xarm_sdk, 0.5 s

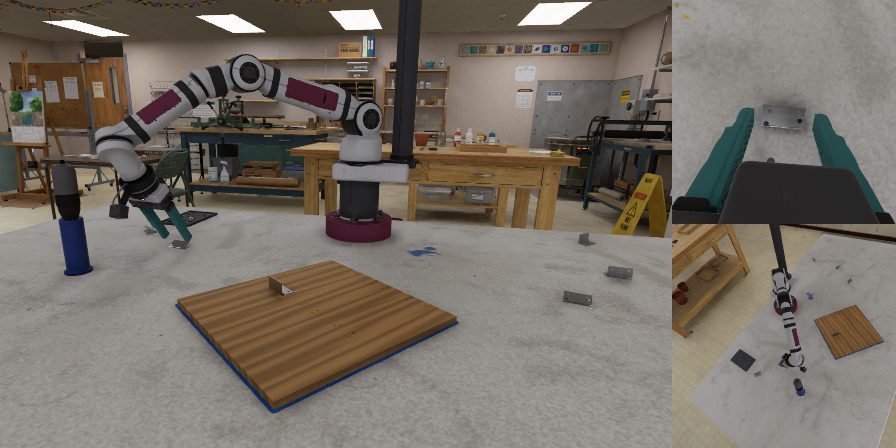R 229 -380 34, -54 7 -84, 13 99 0, 52. Camera 1015 151 295, -95 -20 -26, -21 98 2
arm.set_servo_cartesian([228.5, -380.1, 34.1, -180.0, -33.0, 172.6])
arm.set_gripper_position(550)

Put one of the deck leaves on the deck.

arm.set_servo_cartesian([228.1, -380.0, 29.6, -180.0, -32.9, 172.7])
